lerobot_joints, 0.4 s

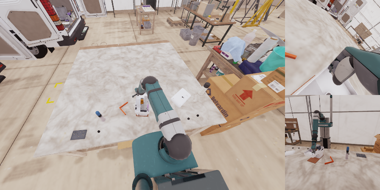R joints -8 78 76 -13 0, 707 108 158, 5 1 -100, 99 14 5, 0, tips 21 44 80, 17 48 125, 6 44 74. Torso joints 900. Base. Camera 13 159 1083, 59 -10 -80, -17 -99 0
{"j1.pos": -8.2, "j2.pos": 77.7, "j3.pos": 75.7, "j4.pos": -13.5, "j5.pos": -0.2, "grip.pos": 0, "thumb_x.pos": 21.1, "thumb_y.pos": 44.1, "thumb_z.pos": 80.3, "index_x.pos": 17.1, "index_y.pos": 48.2, "index_z.pos": 124.6, "middle_x.pos": 6.3, "middle_y.pos": 43.8, "middle_z.pos": 74.4, "t1.pos": 900.0, "forward.pos": 0.0, "left.pos": 0.0, "turn_left.pos": 0.0}

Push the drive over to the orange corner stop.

{"j1.pos": -10.5, "j2.pos": 77.6, "j3.pos": 75.9, "j4.pos": -13.6, "j5.pos": -0.1, "grip.pos": 0, "thumb_x.pos": 21.1, "thumb_y.pos": 44.3, "thumb_z.pos": 80.2, "index_x.pos": 16.1, "index_y.pos": 52.3, "index_z.pos": 125.7, "middle_x.pos": 6.4, "middle_y.pos": 43.8, "middle_z.pos": 74.3, "t1.pos": 899.9, "forward.pos": 0.0, "left.pos": 0.0, "turn_left.pos": 0.0}
